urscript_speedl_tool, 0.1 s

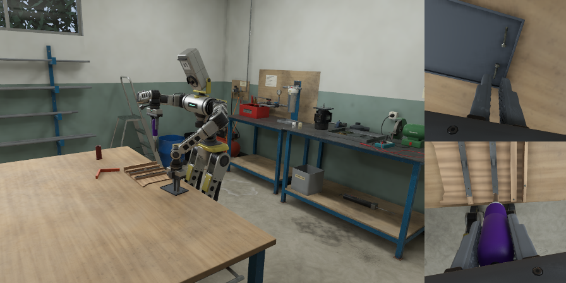R -362 404 1907, -1 100 -1, -71 0 70, 33. L -181 676 1548, 0 100 0, 74 0 -67, 11. Base. Camera 708, 1 25 97, 100 -3 0

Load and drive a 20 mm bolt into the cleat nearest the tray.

speedl(in_tool([0.000, 0.000, 0.000, 0.00, 0.00, 0.00]), a=5) # right
rq_move(200) # right
speedl(in_tool([0.000, 0.000, 0.000, 0.00, 0.00, 0.00]), a=5) # left
rq_move(228) # left
set_base([0.000, 0.000, 0.00])
